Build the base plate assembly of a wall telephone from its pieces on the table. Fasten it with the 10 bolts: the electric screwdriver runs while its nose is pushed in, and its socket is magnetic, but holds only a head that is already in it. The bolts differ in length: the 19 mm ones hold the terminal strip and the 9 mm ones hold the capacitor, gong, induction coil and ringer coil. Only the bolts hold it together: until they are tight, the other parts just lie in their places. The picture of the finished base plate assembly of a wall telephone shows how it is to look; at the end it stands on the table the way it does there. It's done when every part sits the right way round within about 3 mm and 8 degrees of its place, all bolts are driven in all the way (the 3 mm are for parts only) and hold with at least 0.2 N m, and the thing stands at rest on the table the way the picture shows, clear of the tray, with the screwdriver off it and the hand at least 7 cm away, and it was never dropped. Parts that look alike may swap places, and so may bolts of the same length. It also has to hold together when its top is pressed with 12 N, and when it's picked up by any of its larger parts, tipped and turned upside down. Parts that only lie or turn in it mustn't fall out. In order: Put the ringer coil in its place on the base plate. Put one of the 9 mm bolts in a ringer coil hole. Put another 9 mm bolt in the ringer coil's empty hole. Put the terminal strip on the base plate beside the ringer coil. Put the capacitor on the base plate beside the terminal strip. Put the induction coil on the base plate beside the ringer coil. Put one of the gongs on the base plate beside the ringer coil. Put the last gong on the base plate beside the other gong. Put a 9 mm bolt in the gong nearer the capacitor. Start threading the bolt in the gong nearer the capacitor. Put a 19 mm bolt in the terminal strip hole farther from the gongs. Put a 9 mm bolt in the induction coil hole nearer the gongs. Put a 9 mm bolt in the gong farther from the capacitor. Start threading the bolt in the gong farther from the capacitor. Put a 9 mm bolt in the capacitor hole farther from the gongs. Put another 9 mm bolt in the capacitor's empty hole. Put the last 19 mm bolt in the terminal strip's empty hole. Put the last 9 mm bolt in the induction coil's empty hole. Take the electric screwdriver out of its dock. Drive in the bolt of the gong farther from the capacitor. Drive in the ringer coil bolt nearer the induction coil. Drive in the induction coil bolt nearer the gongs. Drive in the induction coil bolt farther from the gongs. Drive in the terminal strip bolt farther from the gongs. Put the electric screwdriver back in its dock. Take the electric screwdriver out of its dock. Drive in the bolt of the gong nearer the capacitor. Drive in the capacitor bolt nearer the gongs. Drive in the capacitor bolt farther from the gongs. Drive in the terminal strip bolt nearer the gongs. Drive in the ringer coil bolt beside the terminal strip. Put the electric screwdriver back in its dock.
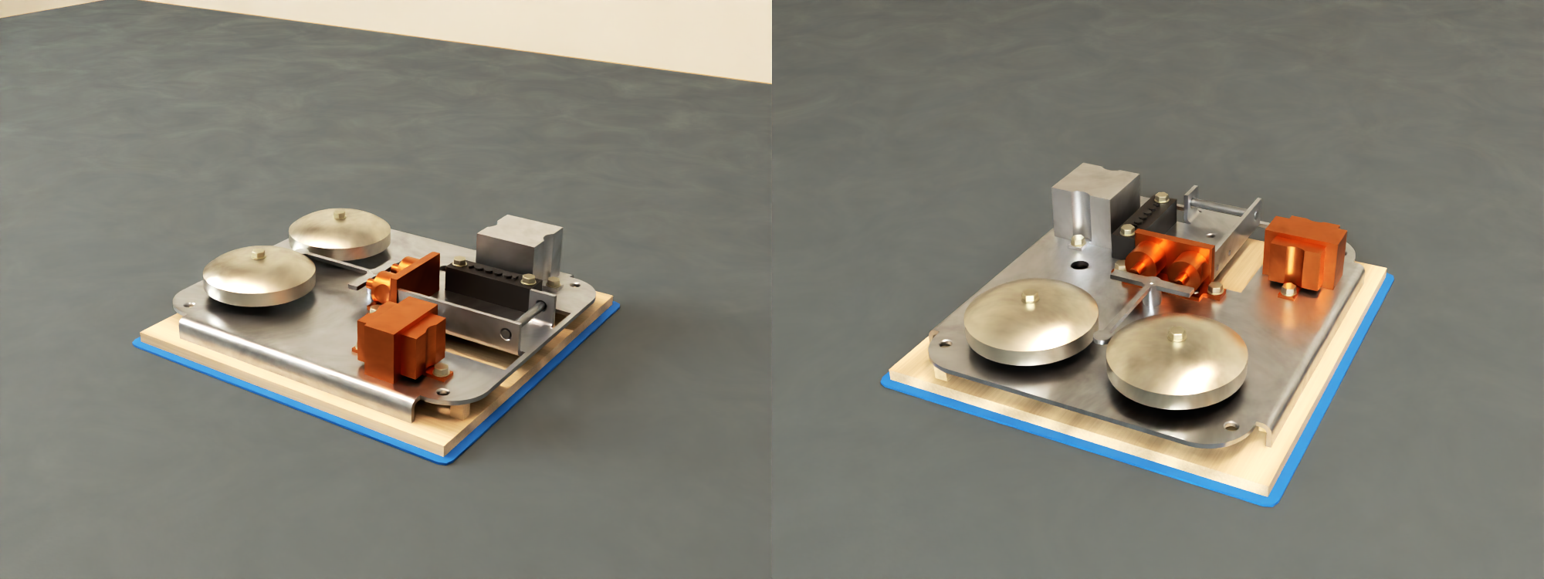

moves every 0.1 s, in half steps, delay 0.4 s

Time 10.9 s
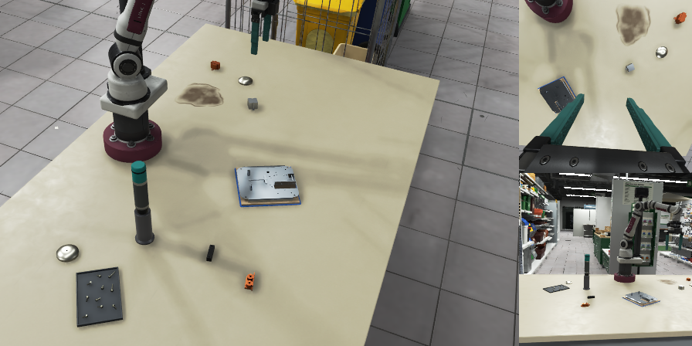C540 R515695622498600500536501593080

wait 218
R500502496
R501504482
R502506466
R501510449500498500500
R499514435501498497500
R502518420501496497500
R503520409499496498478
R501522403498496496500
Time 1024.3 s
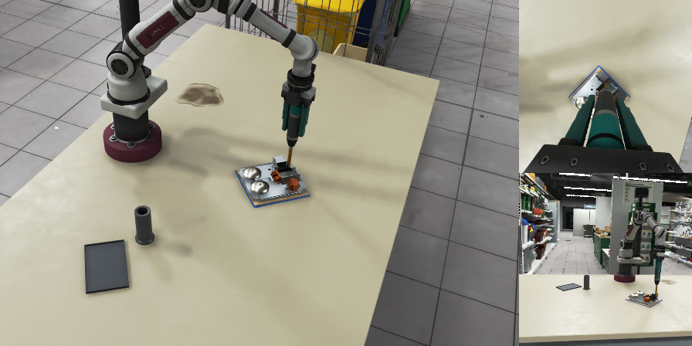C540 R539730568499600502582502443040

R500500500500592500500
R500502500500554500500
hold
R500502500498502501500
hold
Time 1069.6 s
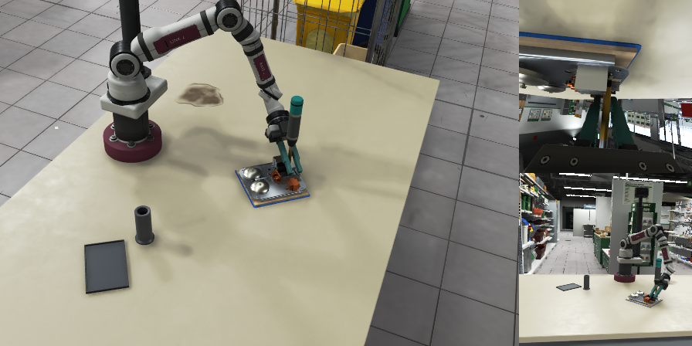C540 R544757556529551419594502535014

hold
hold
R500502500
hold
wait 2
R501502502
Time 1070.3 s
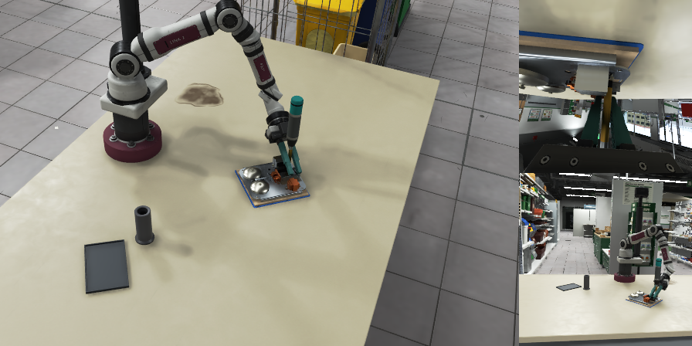C540 R544757556529551419594502535014

hold
R500502500
hold
hold
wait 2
R499502498
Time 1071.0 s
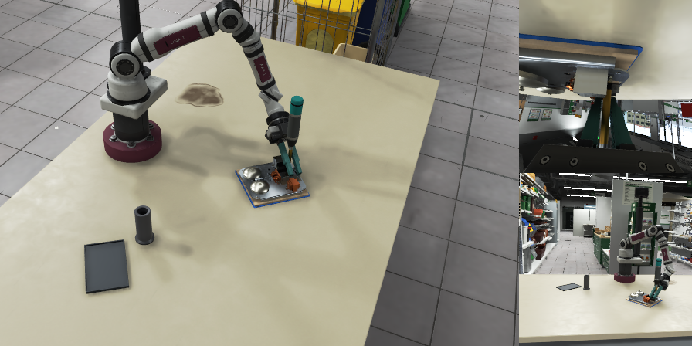C540 R544758556529551419594502535014

hold
R500500500
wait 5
R501502502
hold
R501502502
R501502502500500500486
hold
hold
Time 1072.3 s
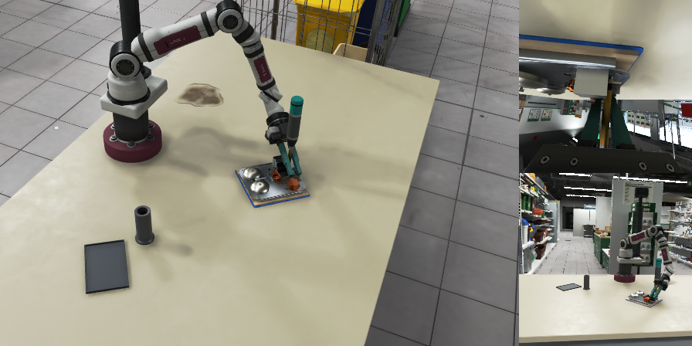C540 R544758556529551419594502535014

hold
hold
hold
hold
hold
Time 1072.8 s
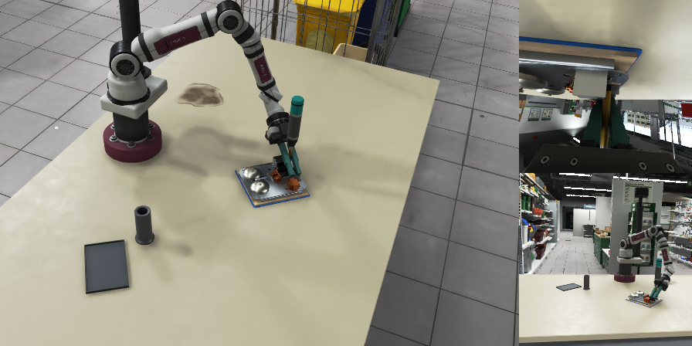C540 R544758556529551419594502535010

hold
hold
hold
hold
hold
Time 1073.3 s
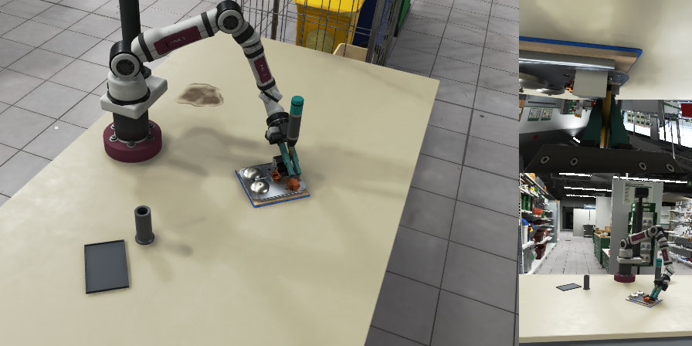C540 R544758556529551419594502535010

hold
hold
R501502502503500501500
R500504500507500501500
R500504500511500504500
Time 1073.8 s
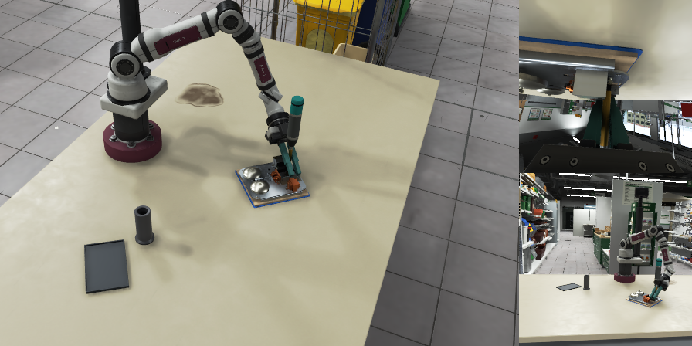C540 R544758556529551419594502535010

R500506500513500505500
R500506500516500506500
R500506500516500506500
R500506500513500505500
hold
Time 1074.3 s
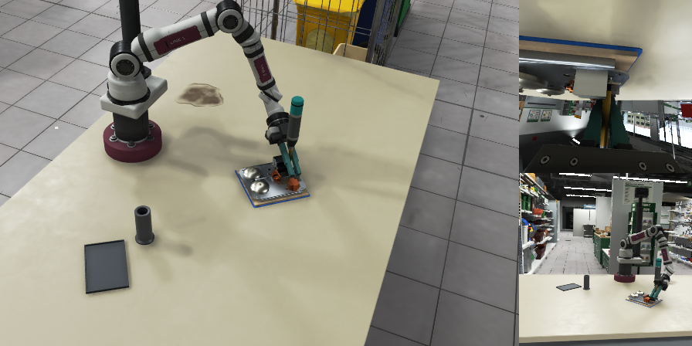C540 R544758556529552420594502535010

R498506501511500504500
hold
hold
hold
hold
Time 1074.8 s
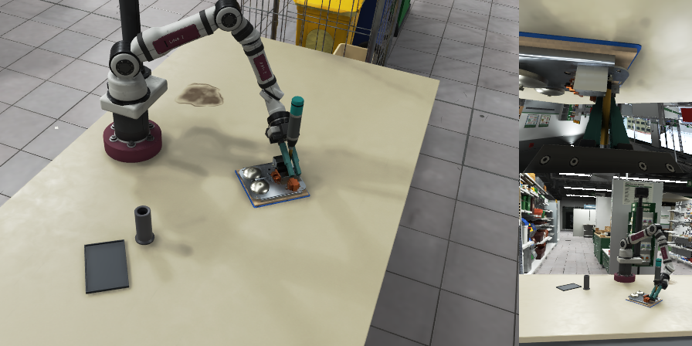C540 R544758556528556422594502535010

hold
hold
R498506501508502503500
R498506501505502502500
R498506501500500500500
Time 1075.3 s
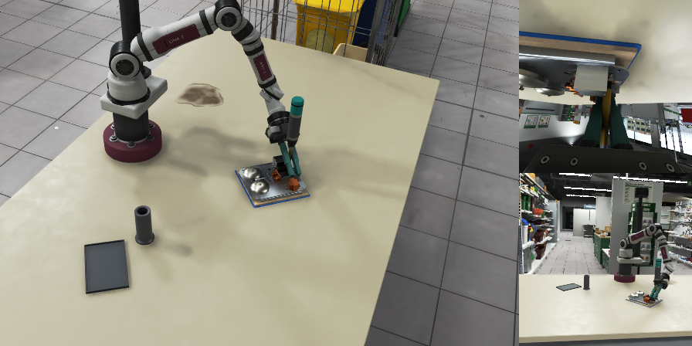C540 R544758556528556422594502535010

R498504501
R498504501498500501500
hold
R500504500500500500500
hold
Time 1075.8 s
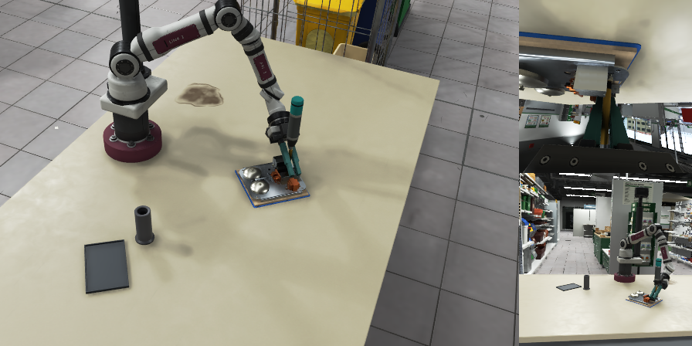C540 R544758556528556422594502535010

hold
hold
hold
hold
hold
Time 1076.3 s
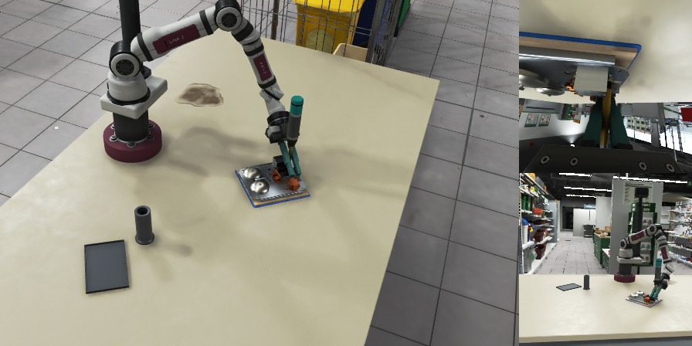C540 R544758556528555422594502535010

hold
hold
hold
hold
hold
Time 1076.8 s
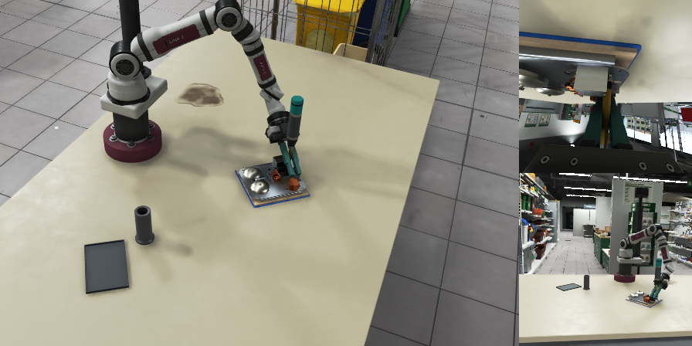C540 R544758556528556422594502535010

hold
hold
hold
hold
hold
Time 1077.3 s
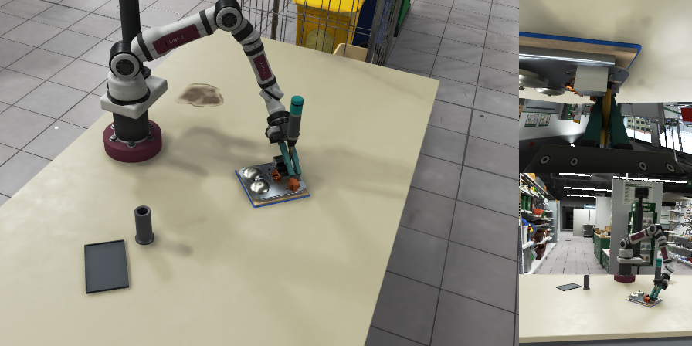C540 R544758556528555422594502535010

hold
hold
hold
hold
hold
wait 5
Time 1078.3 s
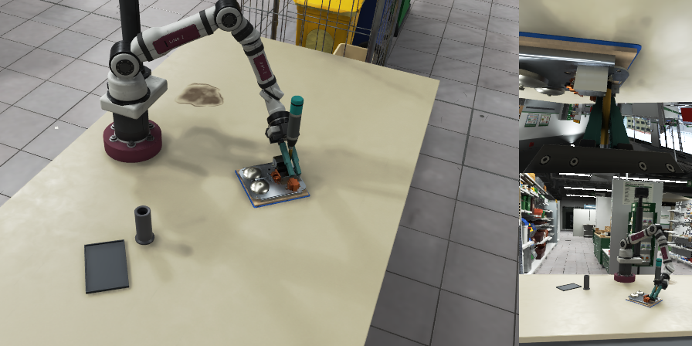C540 R544758556528555422594502535010

hold
hold
hold
hold
hold
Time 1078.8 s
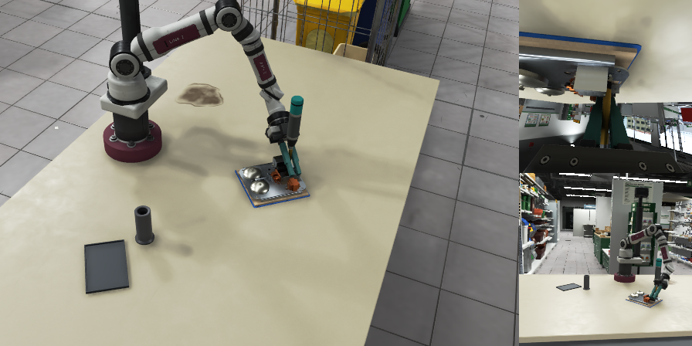C540 R544758556528555422594502535010

hold
hold
hold
hold
hold
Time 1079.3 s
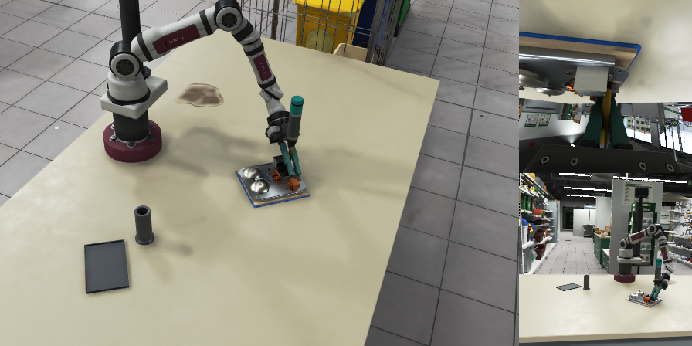C540 R544758556528555422594502535010

hold
hold
R500504500500502500514
R500504500500502500506
hold
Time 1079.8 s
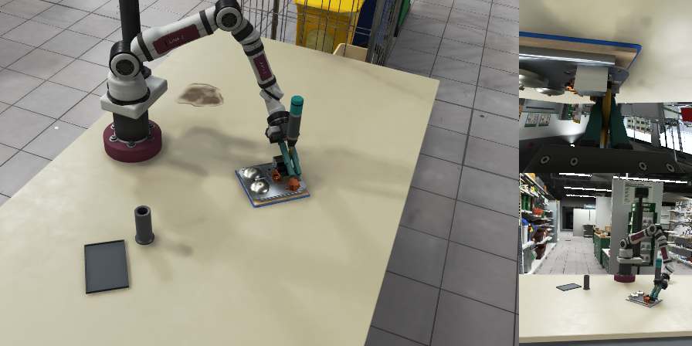C540 R544758556528555422594502535010

R498504501
R497504499500500500500
hold
hold
R497502499
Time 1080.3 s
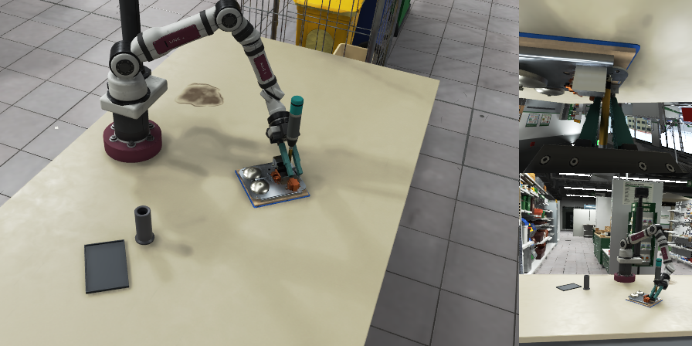C540 R544758556528555421594502534016

R497498499
R498494501
R499490503500504500500
R493484510497512499500
R488480516495518498500
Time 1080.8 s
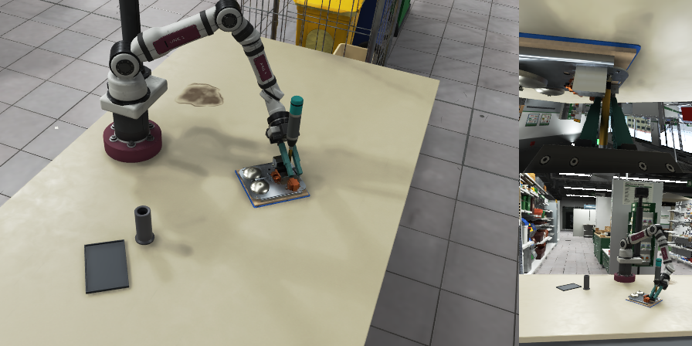C540 R544758556528555421594502535016

R486482522493522499500
R487490519493520499500
R493496510497512499500
hold
R500500500
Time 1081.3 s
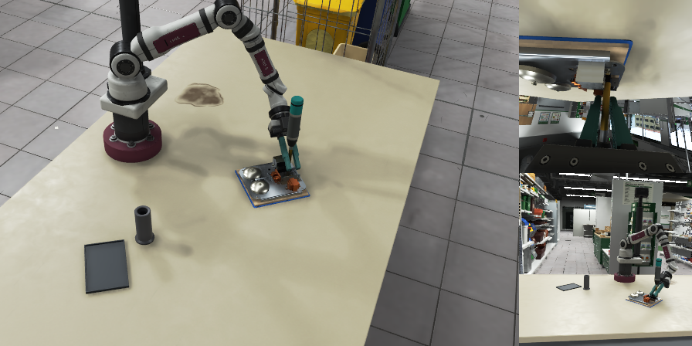C540 R542754559521553418597501525016

hold
hold
hold
hold
hold
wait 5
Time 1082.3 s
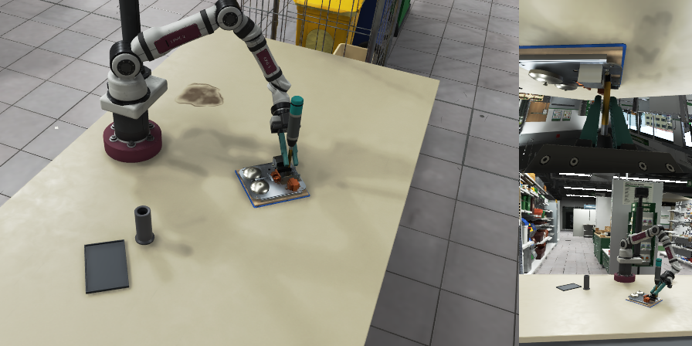C540 R541754561515551415598502518016

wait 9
R500500500500502500500
R498500501498514501500
R494500501498526501500
R492500501500532500500
R491500500500532500500
R493500499500532500500
R494500501500532500500
R496500500500520500500
R498500501
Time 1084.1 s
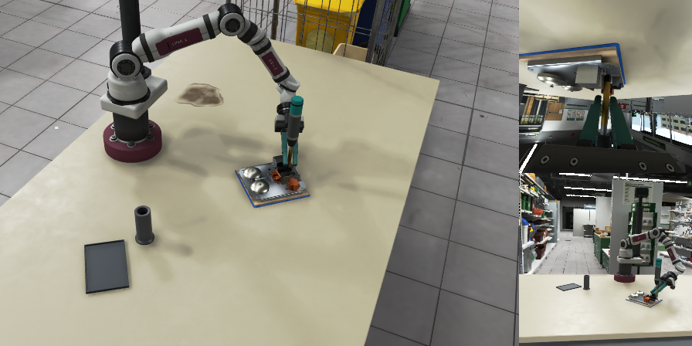C540 R540754561500551414600502501016

hold
hold
hold
hold
hold
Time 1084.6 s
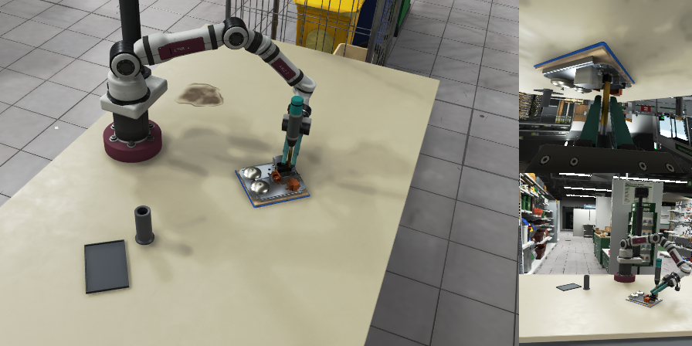C540 R538753561481551416598502480016

R500500500500502500484
hold
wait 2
R502500499500498500500
R504502498499486498500
R507502497499472498500
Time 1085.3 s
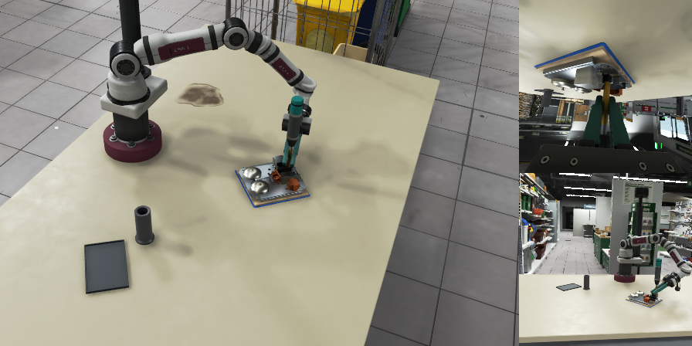C540 R538753561481551416598502479010

R510502498500466500500
R511502500500466500500
R509502500500466500500
R509502500500464500500
R510502502500464500500
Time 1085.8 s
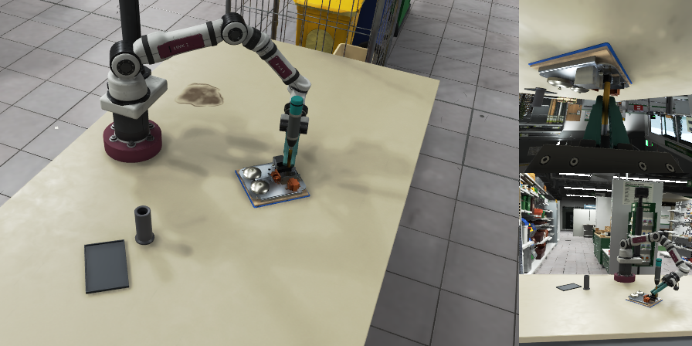C540 R539754561491551414599502490010

R510500502500466500500
R510500502500466500500
R510500502500466500500
R510500502500466500500
R508500503500466500500
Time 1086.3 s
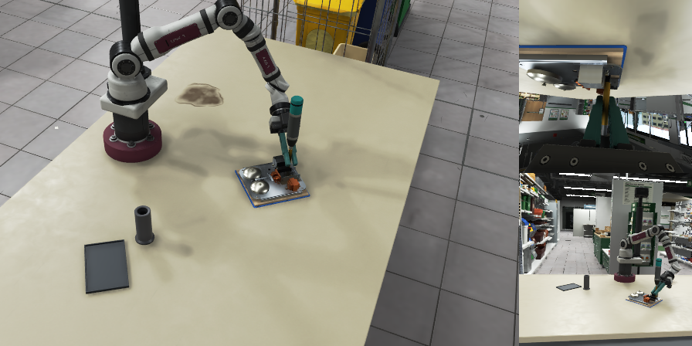C540 R541754561520550416597502524010

R509500505500466500500
R507500506500468500500
R504502505500480500500
hold
hold
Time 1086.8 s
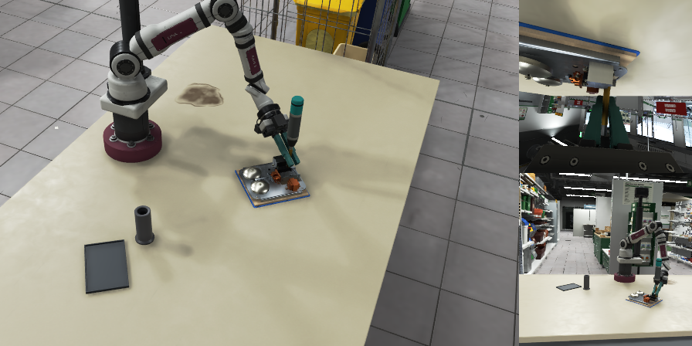C540 R543754562544550426586502552010

hold
hold
hold
hold
R500502500502500499515
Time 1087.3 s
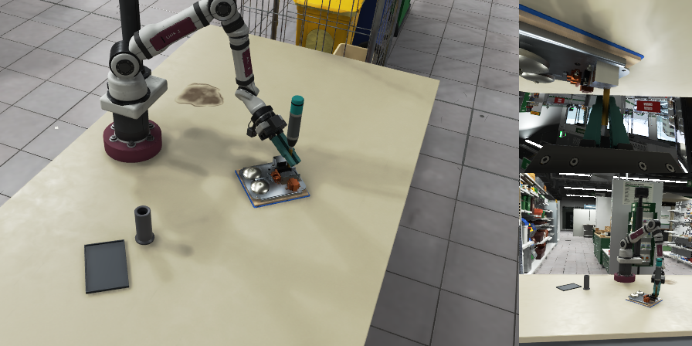C540 R545754563557550435574502567010

R500502500503500501506
hold
hold
R500498500500502500500
R498498496499514498500
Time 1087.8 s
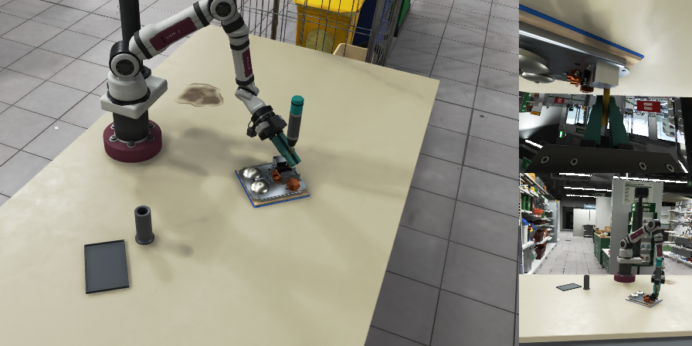C540 R545754563557550435574502567010

R496500495499528498500
R494500496500534500500
R491498495500536500500
R492498497500536500500
R492500497500534500500
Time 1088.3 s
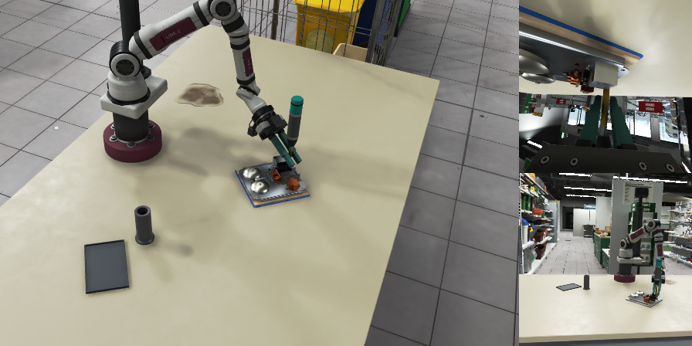C540 R544754562555551433577501564016

R492500497500534500500
R492500497500534500500
R493500499500534500500
R493500499500536500500
R490500498500536500500
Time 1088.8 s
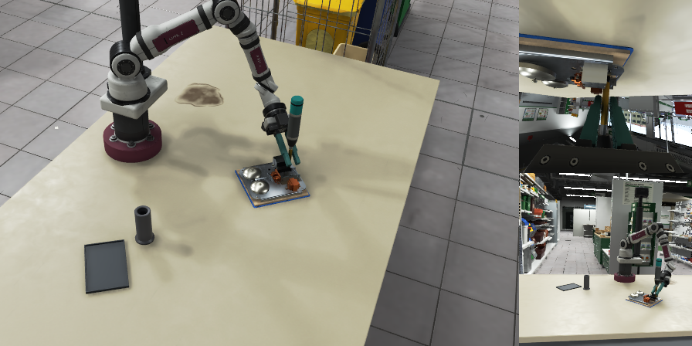C540 R542754561530550419594501535016

R490500498500534500500
R491500500500534500500
R492500501500532500500
R494502501500520500500
hold
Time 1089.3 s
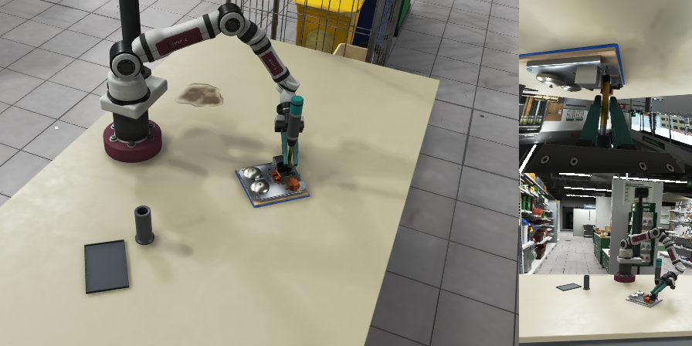C540 R540754561501551414600501502016

R500500500
hold
hold
hold
hold
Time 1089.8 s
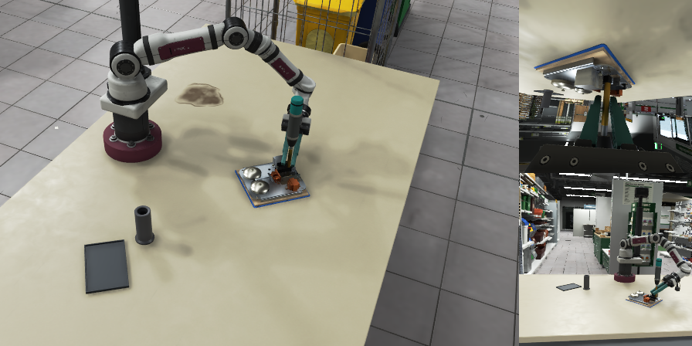C540 R538754561481551416598502479016

hold
hold
hold
R500500500500500500484
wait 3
R502500499500498500500
R504498498498484501500
R508498499498470501500
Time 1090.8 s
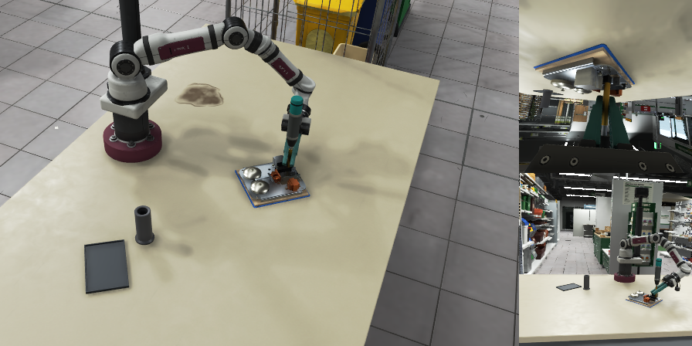C540 R538754561482551416598502480010

R510498498500466500500
R510498498500466500500
R511498500499466498500
R510498502499466498500
R510498502499466498500
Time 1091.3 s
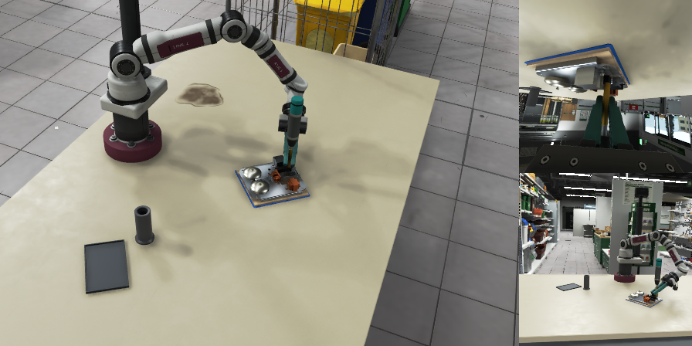C540 R539754561495551414600502495010

R510498502500466500500
R510498502501466502500
R510498502501466502500
R509498505500466500500
R509498505500466500500
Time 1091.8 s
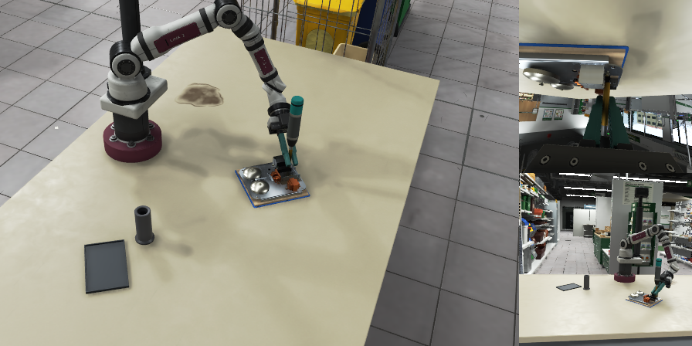C540 R542754561524550417596501528010

R507498506500468500500
R507498506502470499500
hold
R501498502500496500500
R501498502
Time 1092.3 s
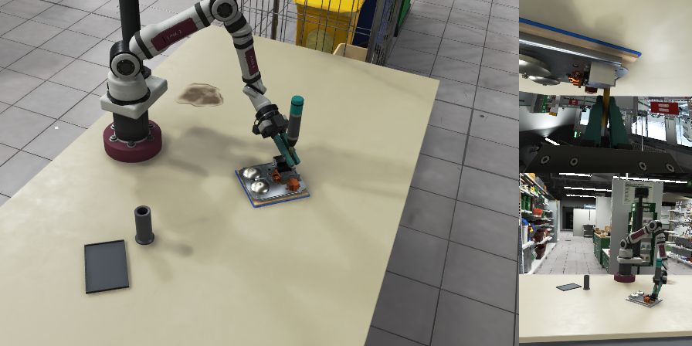C540 R544754562550551430581502559010

hold
hold
hold
hold
R500500500502500499514
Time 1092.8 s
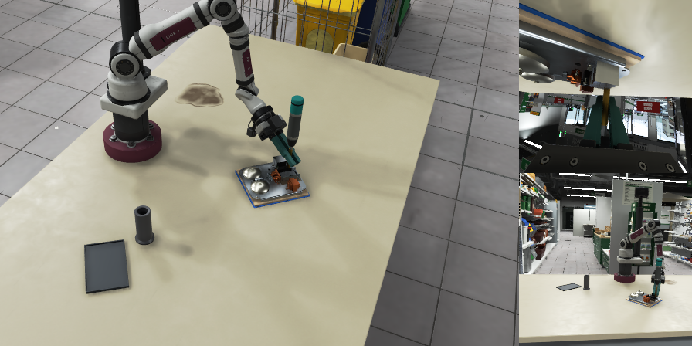C540 R545754563557550435574502567010

R500500500502500499506
hold
R500500500
R499500498500506500500
R497498497500518500500
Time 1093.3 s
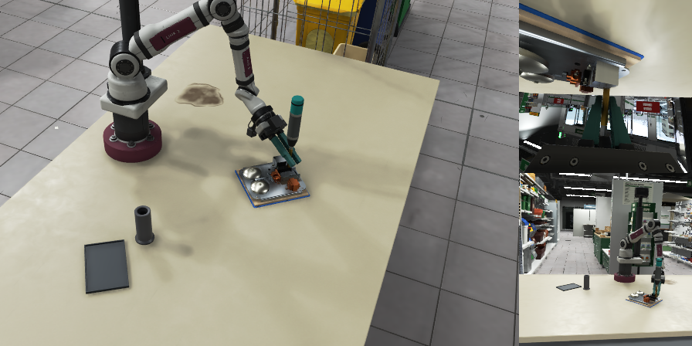C540 R545754563558551436574502568020

R494498496500530500500
R493500494500536500500
R491502495500536500500
R490500498500534500500
R490500498500534500500
